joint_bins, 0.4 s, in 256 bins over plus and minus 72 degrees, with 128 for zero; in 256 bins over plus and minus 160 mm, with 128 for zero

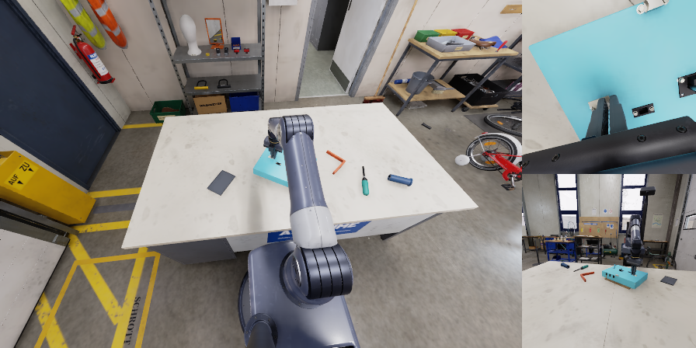R joints 0 77 43 0 61 -147, 687 3 80, -1 0 -100, -54 -84 1, 6. Torso joints 586. Base. Head -6 54. Camera 15 146 843, 58 -6 -81, -10 -99 0

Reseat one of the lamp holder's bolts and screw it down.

128 128 128 128 129 199 0 128 128 128 128 128 128
